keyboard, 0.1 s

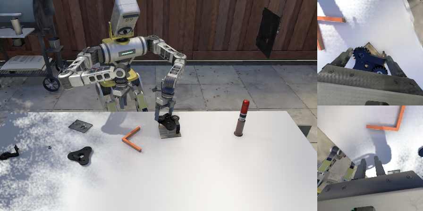R -187 784 1113, 0 100 -1, -36 -1 -93, 24. L 32 851 1102, -14 98 -11, 72 18 67, 97. Base. Camera 1685, 0 58 82, 100 -1 0

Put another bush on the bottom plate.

L> d1 f1 x10
